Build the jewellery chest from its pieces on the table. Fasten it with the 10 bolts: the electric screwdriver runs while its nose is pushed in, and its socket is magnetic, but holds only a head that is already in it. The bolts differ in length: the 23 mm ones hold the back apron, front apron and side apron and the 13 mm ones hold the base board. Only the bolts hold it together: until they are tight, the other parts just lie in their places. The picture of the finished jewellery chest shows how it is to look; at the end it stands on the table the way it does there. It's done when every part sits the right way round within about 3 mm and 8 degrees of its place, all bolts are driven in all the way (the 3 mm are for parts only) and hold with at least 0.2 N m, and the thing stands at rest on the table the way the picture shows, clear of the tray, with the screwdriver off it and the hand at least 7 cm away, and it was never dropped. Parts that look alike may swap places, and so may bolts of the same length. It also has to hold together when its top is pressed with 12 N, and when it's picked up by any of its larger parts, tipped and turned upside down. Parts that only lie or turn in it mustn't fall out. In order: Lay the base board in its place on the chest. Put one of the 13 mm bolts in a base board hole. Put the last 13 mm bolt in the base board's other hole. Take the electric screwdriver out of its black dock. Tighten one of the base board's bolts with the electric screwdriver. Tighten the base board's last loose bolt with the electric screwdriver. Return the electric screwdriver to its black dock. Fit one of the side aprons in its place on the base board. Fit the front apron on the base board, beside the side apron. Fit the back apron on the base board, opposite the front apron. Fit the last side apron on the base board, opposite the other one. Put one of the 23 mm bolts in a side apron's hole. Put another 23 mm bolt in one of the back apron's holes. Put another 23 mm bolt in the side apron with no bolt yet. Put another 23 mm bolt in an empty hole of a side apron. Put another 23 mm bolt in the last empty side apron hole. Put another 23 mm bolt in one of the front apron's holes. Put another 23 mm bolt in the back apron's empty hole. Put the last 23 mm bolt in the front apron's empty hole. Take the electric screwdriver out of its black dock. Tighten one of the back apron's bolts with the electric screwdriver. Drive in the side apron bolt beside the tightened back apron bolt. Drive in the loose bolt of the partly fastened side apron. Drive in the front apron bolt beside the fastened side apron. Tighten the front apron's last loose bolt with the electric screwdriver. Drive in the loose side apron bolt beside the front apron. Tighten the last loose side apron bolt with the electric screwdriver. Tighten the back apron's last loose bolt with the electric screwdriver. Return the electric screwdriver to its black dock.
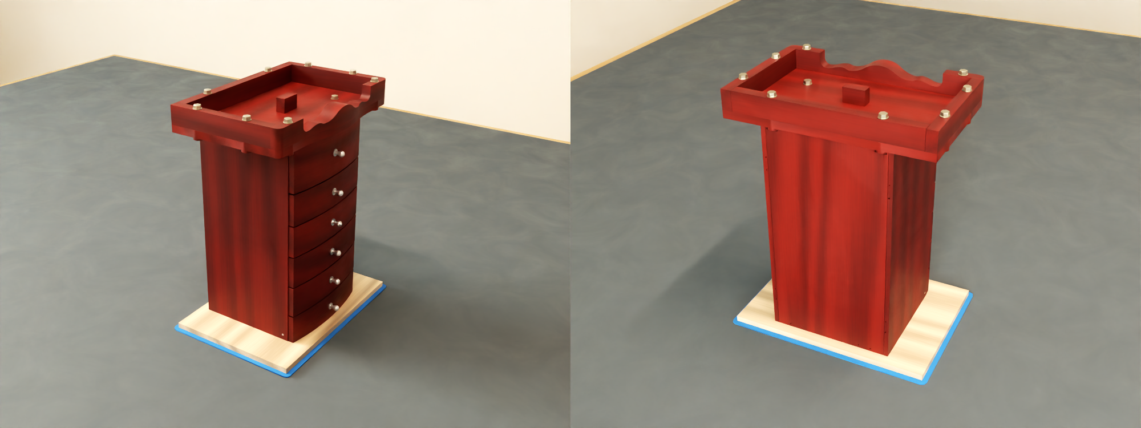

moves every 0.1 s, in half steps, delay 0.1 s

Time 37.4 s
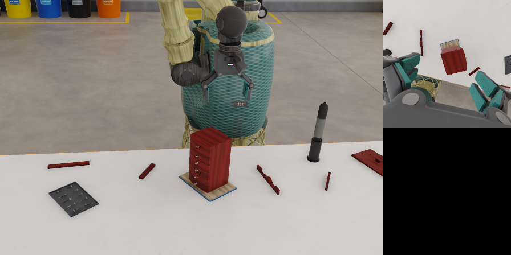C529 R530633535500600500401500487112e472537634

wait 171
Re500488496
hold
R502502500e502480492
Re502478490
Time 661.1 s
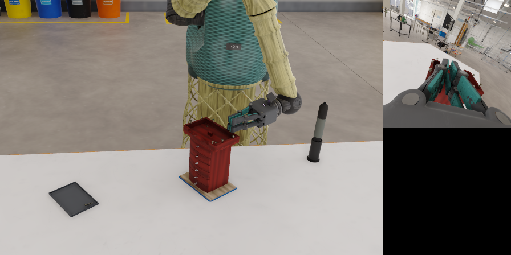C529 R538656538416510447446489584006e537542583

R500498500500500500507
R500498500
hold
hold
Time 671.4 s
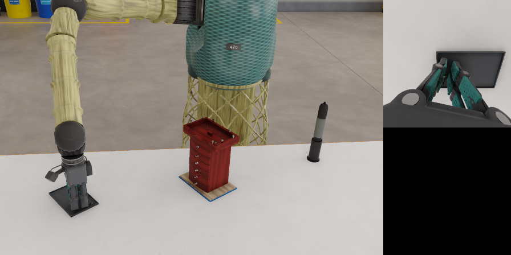C529 R419708500500600500456500590013e400583598

R500502500
R502504500
R502504500
R502498500
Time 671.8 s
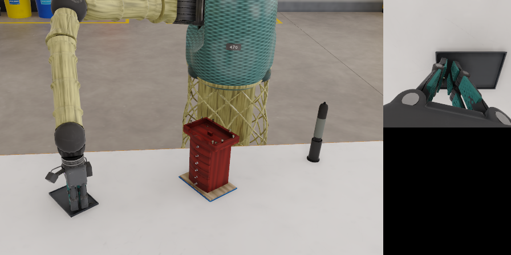C529 R419708500500600500456500590013e400583598

hold
R500500502
R500500502
hold
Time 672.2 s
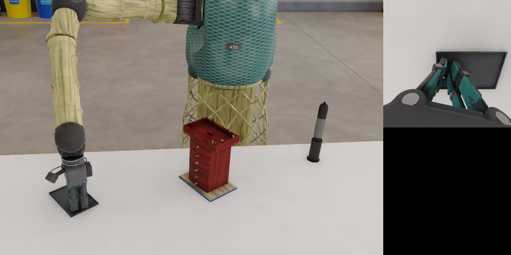C529 R419708500500600500456500590013e400583598

hold
hold
R500500500500500500496
R500498502
R501498504
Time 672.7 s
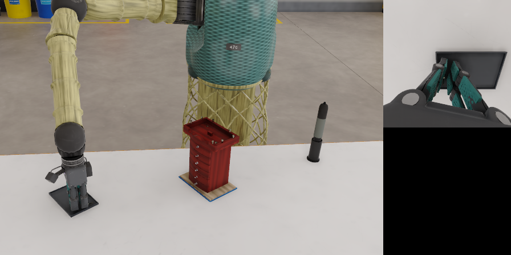C529 R419708500500600500456500590007e400583598

R501498504
R499498504
R499498504
R499498504
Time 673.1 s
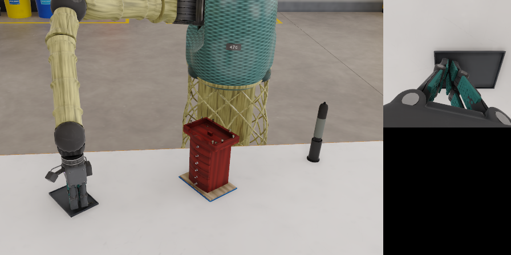C529 R419708501500600500456500590008e400583599

hold
hold
R502502500
R502504500
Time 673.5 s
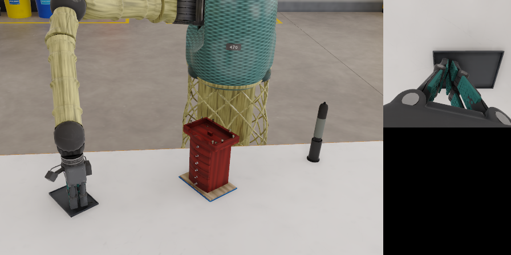C529 R418708502500600500456500590008e400583599

R502504502
R500502502
R500502500
R500502500
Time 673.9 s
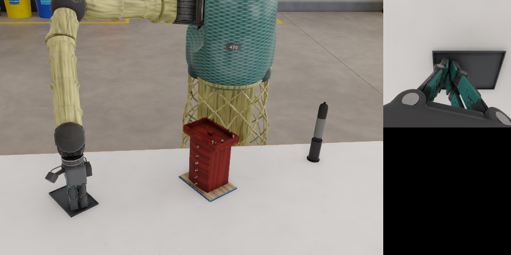C529 R418709502500600500456500590008e400583599

R502502500
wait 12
R502502500500500500495
hold
R502504500
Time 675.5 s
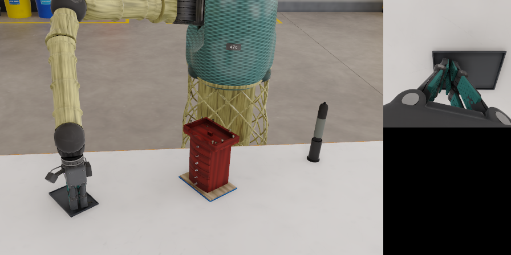C529 R418710502500600500456500590007e400583599

hold
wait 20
R500498502
R502482502
R507462503498494502500
